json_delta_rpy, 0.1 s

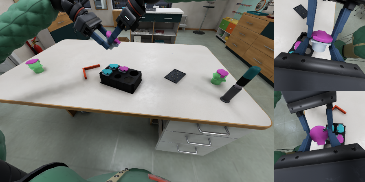R 579 162 312, 0 70 -72, 100 -1 0, 51. L 579 184 289, -1 -71 -70, -100 1 1, 65. Base. Camera 141 12 455, 69 8 -72, 12 -99 0

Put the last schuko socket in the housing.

{"right": {"position": {"x": -0.1, "y": -6.9, "z": 6.1}, "rotation": {"roll": -0.4, "pitch": -1.0, "yaw": 1.0}, "grip": 0.38}, "left": {"position": {"x": 1.1, "y": 9.3, "z": 7.0}, "rotation": {"roll": -0.2, "pitch": 0.7, "yaw": 0.5}}}
